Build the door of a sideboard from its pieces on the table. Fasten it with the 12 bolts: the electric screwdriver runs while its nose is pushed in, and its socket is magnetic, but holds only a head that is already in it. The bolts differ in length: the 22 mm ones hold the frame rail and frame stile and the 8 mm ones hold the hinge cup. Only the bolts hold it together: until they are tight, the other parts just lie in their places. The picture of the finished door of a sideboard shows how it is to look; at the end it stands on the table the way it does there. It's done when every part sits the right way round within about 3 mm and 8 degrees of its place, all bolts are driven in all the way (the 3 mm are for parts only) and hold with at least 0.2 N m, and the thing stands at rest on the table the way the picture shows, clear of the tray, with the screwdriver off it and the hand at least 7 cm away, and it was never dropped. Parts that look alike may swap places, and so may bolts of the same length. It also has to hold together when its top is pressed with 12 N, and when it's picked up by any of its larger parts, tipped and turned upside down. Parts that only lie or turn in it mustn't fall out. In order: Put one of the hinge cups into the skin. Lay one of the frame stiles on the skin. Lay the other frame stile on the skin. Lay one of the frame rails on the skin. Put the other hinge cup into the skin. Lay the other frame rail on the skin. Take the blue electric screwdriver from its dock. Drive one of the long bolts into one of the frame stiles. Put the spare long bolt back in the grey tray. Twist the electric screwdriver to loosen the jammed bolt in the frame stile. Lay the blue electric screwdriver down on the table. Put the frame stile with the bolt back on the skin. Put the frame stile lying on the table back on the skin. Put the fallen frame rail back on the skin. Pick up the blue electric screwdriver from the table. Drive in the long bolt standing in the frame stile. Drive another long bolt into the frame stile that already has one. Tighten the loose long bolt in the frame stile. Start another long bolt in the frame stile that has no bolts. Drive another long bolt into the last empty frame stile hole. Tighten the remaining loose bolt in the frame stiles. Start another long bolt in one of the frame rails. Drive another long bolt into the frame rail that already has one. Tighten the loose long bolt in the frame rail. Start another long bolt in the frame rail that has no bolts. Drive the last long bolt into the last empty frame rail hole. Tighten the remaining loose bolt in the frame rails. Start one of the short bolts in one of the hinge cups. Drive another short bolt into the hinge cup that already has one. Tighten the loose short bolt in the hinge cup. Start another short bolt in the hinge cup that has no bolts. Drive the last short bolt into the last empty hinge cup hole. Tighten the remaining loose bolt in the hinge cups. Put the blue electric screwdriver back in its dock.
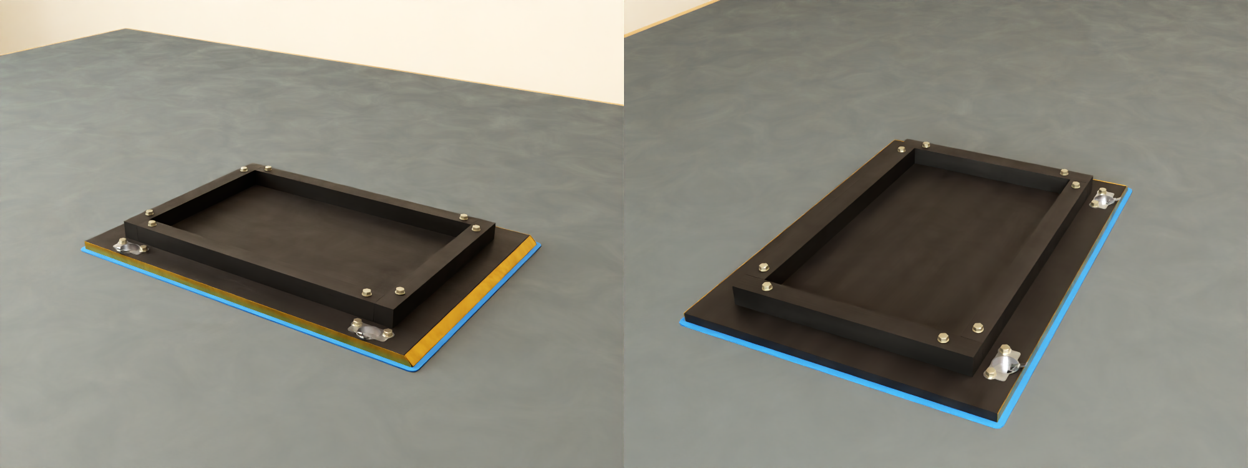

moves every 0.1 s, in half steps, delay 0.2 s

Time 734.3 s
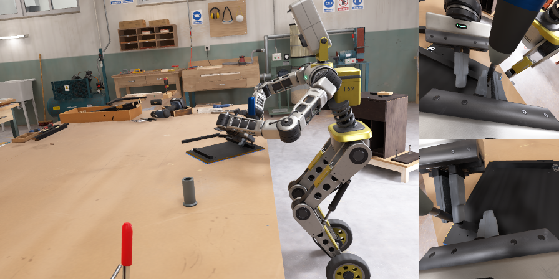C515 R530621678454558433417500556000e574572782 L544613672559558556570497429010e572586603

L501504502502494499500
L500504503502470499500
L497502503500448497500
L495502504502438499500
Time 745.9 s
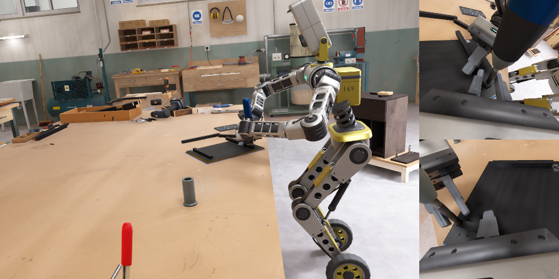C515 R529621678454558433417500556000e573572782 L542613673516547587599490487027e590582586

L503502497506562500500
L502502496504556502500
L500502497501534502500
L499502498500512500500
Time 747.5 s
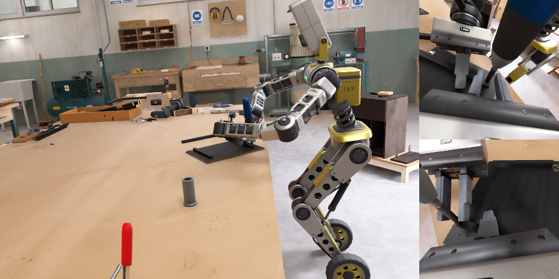C515 R529621678454558433417500556000e573572782 L543612673566543561570494429027e571586606

L499502498504500502500
L499502498506500500500
L499502498504500502482
hold
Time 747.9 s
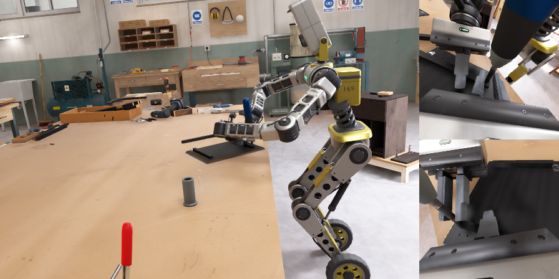C515 R529621678454558433417500556000e573572782 L544612672566542562570496429019e571586605

hold
hold
hold
Le505516509
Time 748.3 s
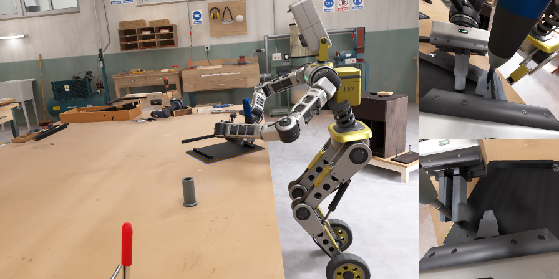C515 R529621678454558433417500556000e573572782 L544612673566542563570498428011e572586605

Le510530518
Le511532522
L495502497500498500500e511530522
R504544507 Le508530528
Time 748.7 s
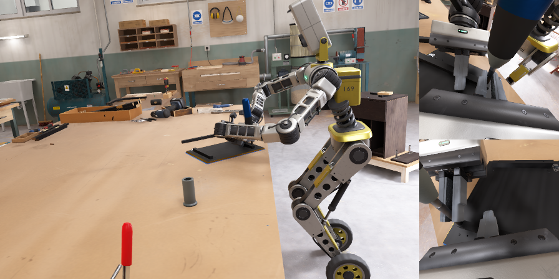C515 R529621678454558433417500556000e573572782 L544612673566541563569498428011e573590607

L495502497500494500500e513526515
L493502495500470500500e535510467
L492502497500448500500e559500428
L492500497498438501500
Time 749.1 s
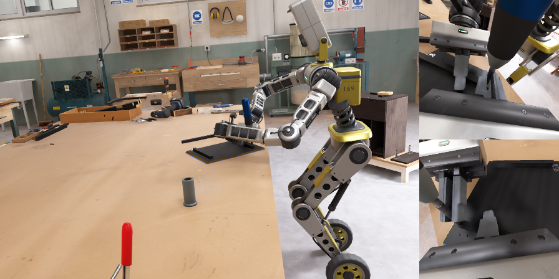C515 R529621678454558433417500556000e573572782 L544612673565541564571498429011e575596612

L492500497498436501500
L490500498500436500500
L489498496500438500500
L489498496500436500500
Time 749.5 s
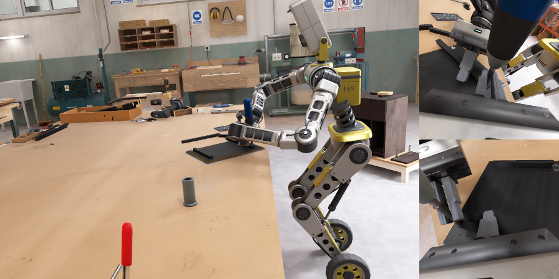C515 R529621678454558433417500556000e573572782 L544612673533542585593498464010e591597597

L489498496498436501500
L490498495500436500500e578478464
L489498494498436501500e574486476
L491498492500440503500
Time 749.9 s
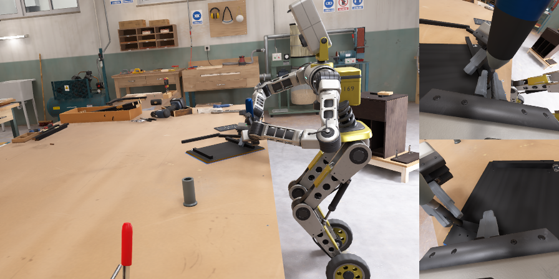C515 R529621678454558433417499556000e574572782 L543612673492542590599497510011e608594586

L492496494500446503500e559514507
L492494494500444503500e577562552
L492494494500442503500
L491494492501454502500
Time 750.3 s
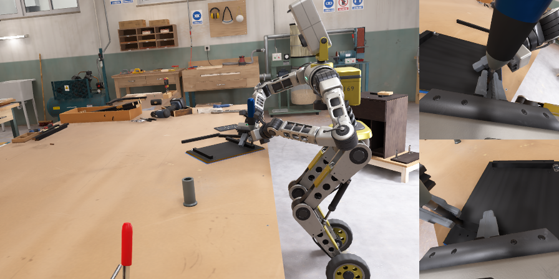C515 R529621678454558433417500556000e574572782 L542612673455542579586497550010e622593584

L492494491500474503500
hold
hold
hold
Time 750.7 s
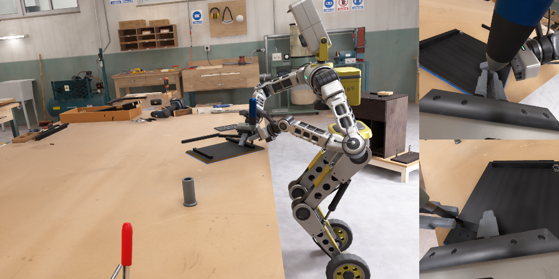C515 R530621678454558432417500556000e574572782 L542611673434542562567496574011e636607600

hold
hold
hold
hold
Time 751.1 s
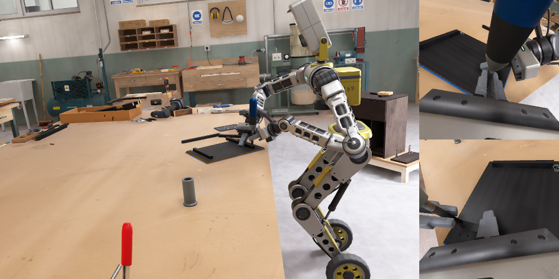C515 R530621678454558433417500556000e574572782 L542611673433542562567496574010e636607600

hold
hold
hold
hold
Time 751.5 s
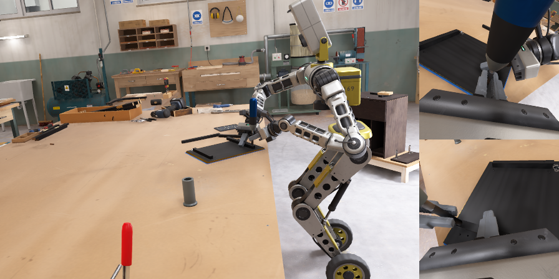C515 R530621677454558432417500556000e574572782 L542611673434542562567496574010e636607599

L492498497500498503516
hold
hold
L496500501498500501500
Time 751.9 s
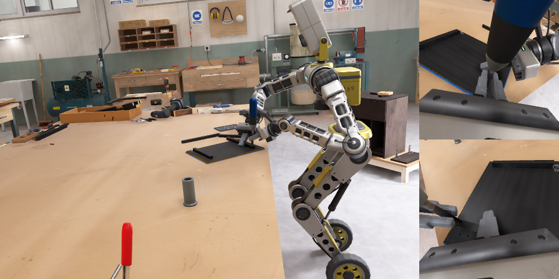C515 R530621678454558432417500556000e574572782 L542611673434542562567496574010e636607599

L498502504498514501500
L502506506497536503500
L503508503498552504500e421406399
L500508500498554504500e423418426
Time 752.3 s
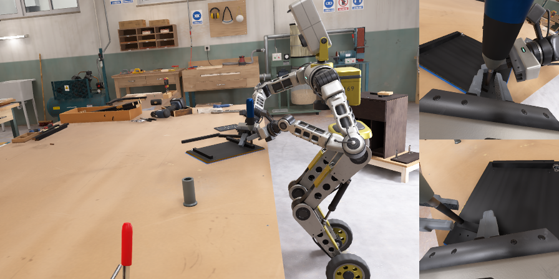C515 R530621677454558433417500556000e574572782 L541610673435541563569498572026e634606598

L499508498498554501500e437456467
L501506502498558501500
L503504503498562504500
L505502503500564506500
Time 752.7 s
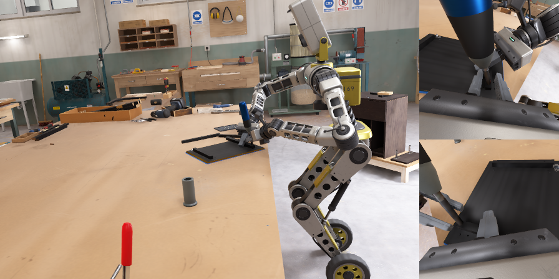C515 R530621678454558433417500556000e573572782 L542612673462542582591501541026e619591583

L505502503498564507500
L504502502497564505500
L503502500497564505500
L504502499497562505500
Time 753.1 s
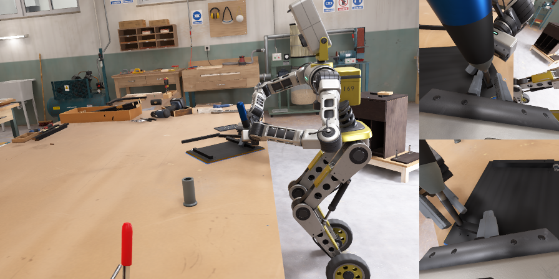C515 R530621678454558433417500556000e573572782 L543612673500542591600506497027e605594588

L504504499497562505500
L504502499495564507500
L503502497494560505500e423478551
L502502496495540504500
